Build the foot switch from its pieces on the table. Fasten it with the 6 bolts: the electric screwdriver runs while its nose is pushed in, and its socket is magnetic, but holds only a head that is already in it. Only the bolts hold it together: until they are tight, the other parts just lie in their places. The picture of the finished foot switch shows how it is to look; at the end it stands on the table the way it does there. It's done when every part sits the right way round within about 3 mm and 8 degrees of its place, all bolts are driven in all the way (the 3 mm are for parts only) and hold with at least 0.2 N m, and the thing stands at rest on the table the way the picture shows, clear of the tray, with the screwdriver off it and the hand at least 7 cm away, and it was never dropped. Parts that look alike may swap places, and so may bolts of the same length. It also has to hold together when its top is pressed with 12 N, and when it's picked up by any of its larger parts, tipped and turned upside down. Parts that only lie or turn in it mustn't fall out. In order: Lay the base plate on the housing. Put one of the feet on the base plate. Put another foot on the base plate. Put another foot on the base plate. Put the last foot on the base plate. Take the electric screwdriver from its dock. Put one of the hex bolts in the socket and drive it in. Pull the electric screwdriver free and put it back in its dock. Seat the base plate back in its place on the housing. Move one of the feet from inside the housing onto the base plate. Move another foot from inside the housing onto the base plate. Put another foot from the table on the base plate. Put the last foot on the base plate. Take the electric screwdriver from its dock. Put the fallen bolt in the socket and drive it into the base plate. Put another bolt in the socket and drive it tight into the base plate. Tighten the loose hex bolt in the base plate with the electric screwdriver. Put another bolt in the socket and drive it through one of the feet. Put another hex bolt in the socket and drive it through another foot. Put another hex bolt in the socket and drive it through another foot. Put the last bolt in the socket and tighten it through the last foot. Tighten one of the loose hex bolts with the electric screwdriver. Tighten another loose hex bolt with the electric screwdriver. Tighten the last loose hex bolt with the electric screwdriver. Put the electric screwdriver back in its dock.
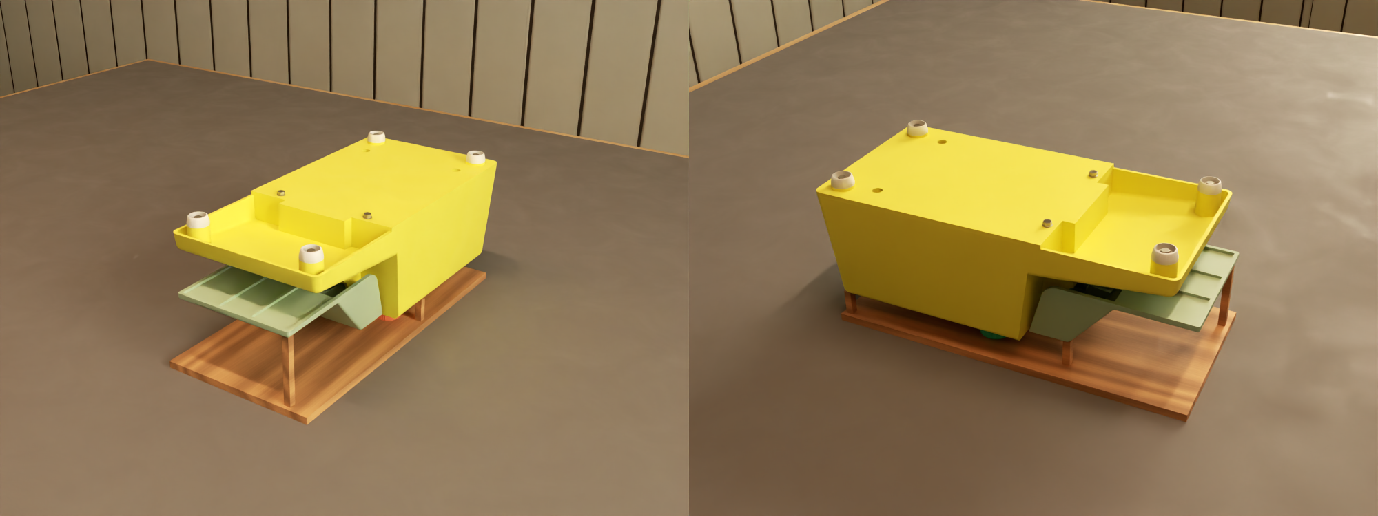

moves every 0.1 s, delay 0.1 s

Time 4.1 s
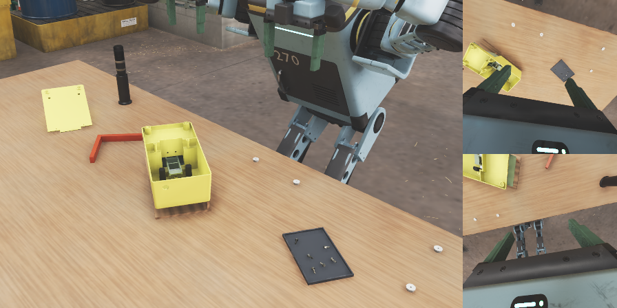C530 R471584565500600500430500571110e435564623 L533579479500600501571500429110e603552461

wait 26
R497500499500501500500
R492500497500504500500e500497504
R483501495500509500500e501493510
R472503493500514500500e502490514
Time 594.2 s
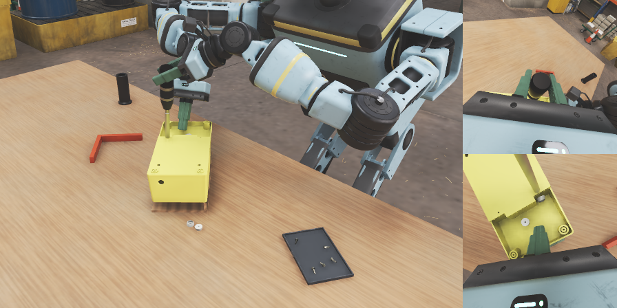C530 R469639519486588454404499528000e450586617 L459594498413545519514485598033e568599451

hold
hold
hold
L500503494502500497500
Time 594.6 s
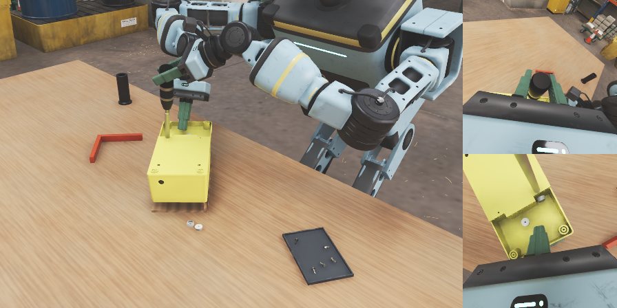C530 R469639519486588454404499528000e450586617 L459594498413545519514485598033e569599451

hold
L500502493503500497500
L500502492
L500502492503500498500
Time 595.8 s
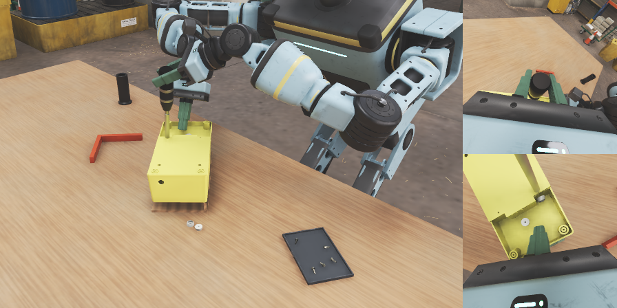C530 R469639519486588454404499528000e450586617 L459594496413545520514482598032e569599450

L498502496503501499500
R499516503
L499502497502500499500
L499502497502500499500
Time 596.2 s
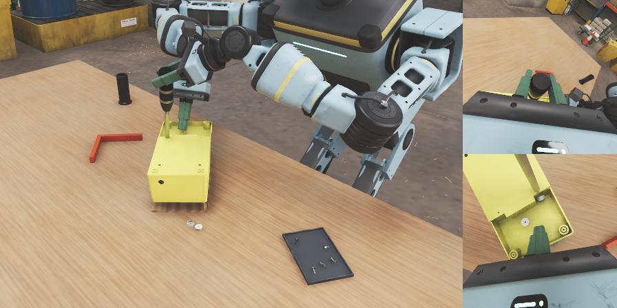C530 R469639519486588454404499528000e450586617 L459594495413544522514480597032e570600450

L498502497
L498503498
L499502499
L500502499
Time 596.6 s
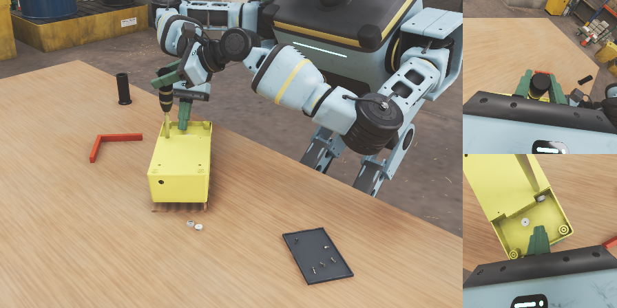C530 R469639519486588454404499528000e450586617 L459594494412543522515479597032e570600450

L499503500500500497500
L499502500
Le500494499
hold
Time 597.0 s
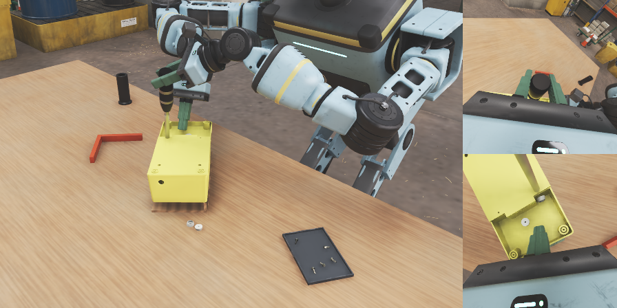C530 R469639519486588454404499528000e450586617 L459594494413543522514479597032e570601450

L499503499
hold
L500502498501500499500
L499503498
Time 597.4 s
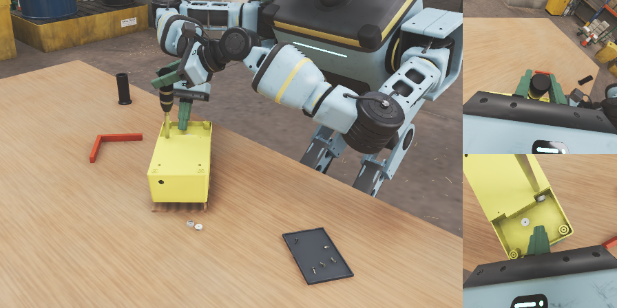C530 R469639519486588454404499528000e450586617 L459594494413543522514479597032e570600450

L499503497502500498500
L499503497502500498500
L498504497502501498500
L498503496
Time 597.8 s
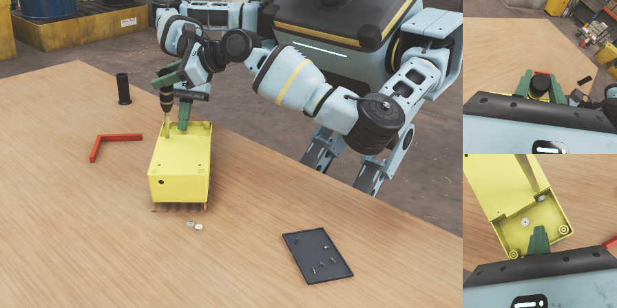C530 R469639519486588454404499528000e450586617 L459594494412543523514478596032e571600449

L499503496502500498500
hold
hold
hold
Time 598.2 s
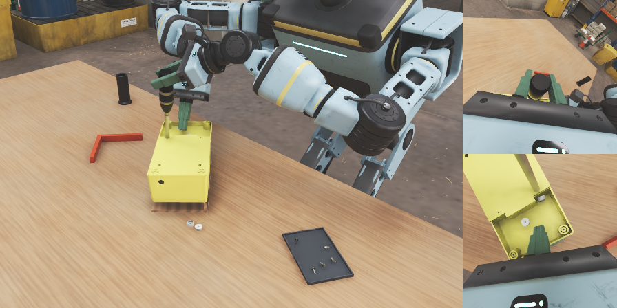C530 R469639519486587454404499528000e450586617 L459594493412542523515477596033e571601449

hold
hold
L498503496502500498500
L499503495503500498500
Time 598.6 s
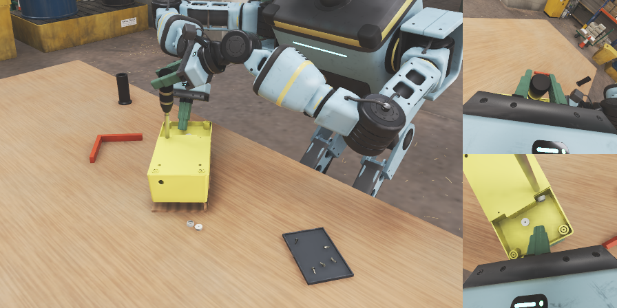C530 R469639519486587454404499528000e450586617 L459594493412542523515477596032e571601449

R499517502 L499503494
L499503494503501498500
L499503493503500498500
L499503492504500498500
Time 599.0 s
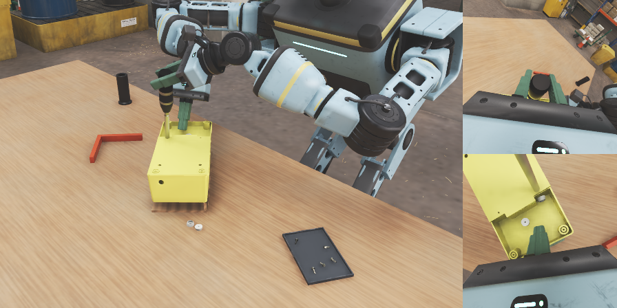C530 R469639519486587454404499528000e450586617 L459594493412541525515476596033e571601449

L499503493503500498500
L499503494
hold
hold
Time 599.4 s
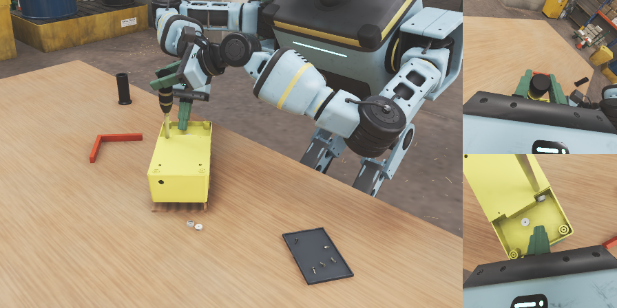C530 R469639519486588454404499528000e450586617 L458594493412540525516474595033e572602449

hold
hold
hold
hold
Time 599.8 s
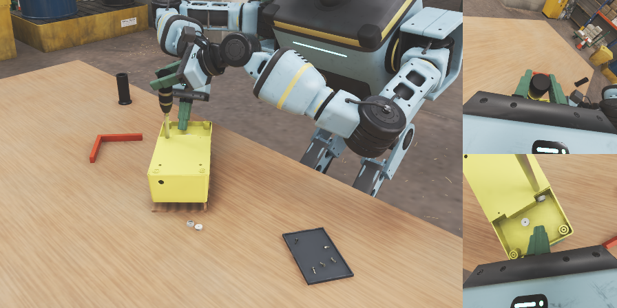C530 R469639519486588454404499528000e450586617 L458594493412540525515474595033e572602449

hold
hold
hold
hold
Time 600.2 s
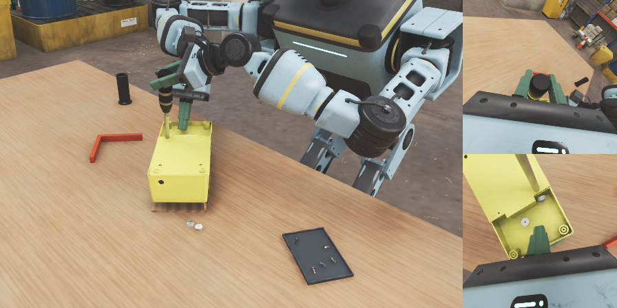C530 R469639519486588454404499528000e450586617 L458594493412540525516475595033e572602449

hold
hold
hold
hold
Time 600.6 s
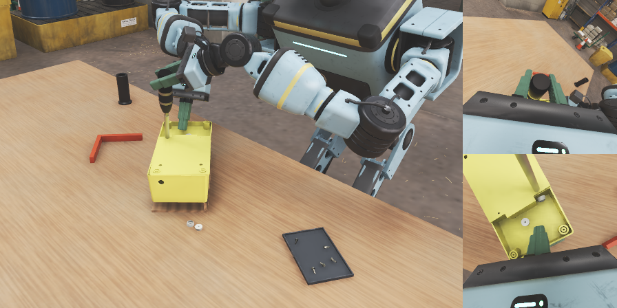C530 R469639519486588454404499528000e450586617 L458594493412540525515474595033e572602449

hold
hold
hold
hold
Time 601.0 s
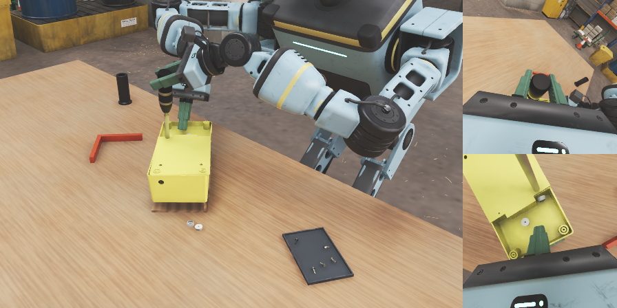C530 R469639519486588454404499528000e450586617 L458594493412540525516475595033e571602449

hold
hold
hold
hold
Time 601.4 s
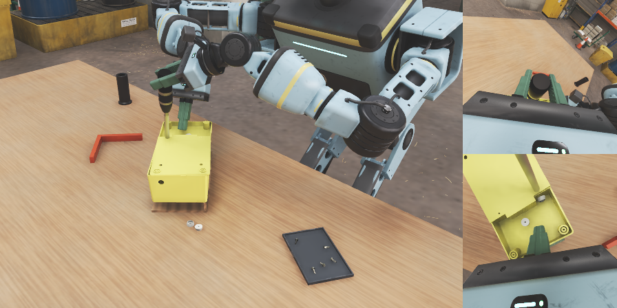C530 R469639519486587454404499528000e450586617 L459594493412540525516474595033e571602449

hold
hold
hold
hold
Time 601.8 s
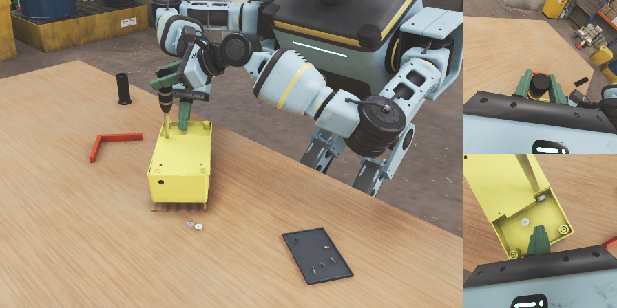C530 R469639519486587454404499528000e450586617 L459594493412540525516474595033e572602449

hold
hold
hold
hold
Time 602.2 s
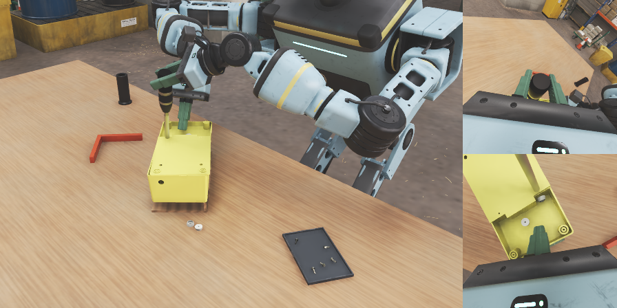C530 R469639519486587454404499528000e450586617 L459594493412541525516474595033e572602449

hold
hold
hold
hold
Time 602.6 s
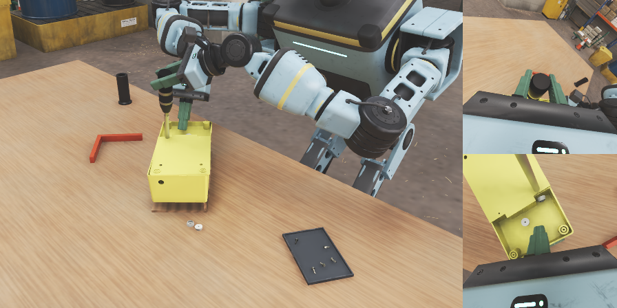C530 R469639519486588454404499528000e450586617 L459594493412540525516474595033e572602449

hold
hold
hold
hold
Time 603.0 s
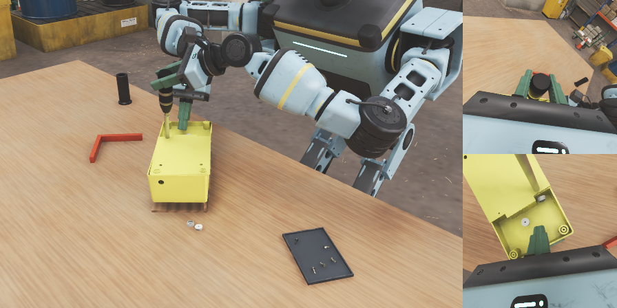C530 R469639519486588454404499528000e450586617 L459594493412540525515474595033e572602449

hold
hold
hold
hold
